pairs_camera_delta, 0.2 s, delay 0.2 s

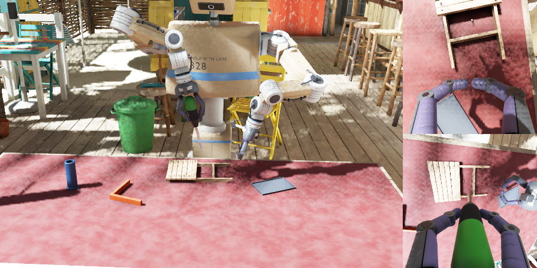R -30 -66 1692, 23 92 31, 97 -20 -14, 28, tips 0 -22 145, 0 23 146. L 153 96 1748, -33 87 36, 15 -33 93, 4, tips 0 11 130, 0 -10 130. Base. Camera 828, 0 -93 -37

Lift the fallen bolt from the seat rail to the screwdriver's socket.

R: position x=-1 y=-9 z=-9 rotation rx=+0.1 ry=+0.1 rz=-0.2 grip=-15 thumb thumb_x=+0 thumb_y=+26 thumb_z=-12 index index_x=+0 index_y=-39 index_z=-21 | L: position x=+9 y=+8 z=-8 rotation rx=-0.9 ry=+9.8 rz=-16.8 grip=+1 thumb thumb_x=+0 thumb_y=+0 thumb_z=+0 index index_x=+0 index_y=+0 index_z=+0 | base forward=+0 left=+0 turn_left=+0.0
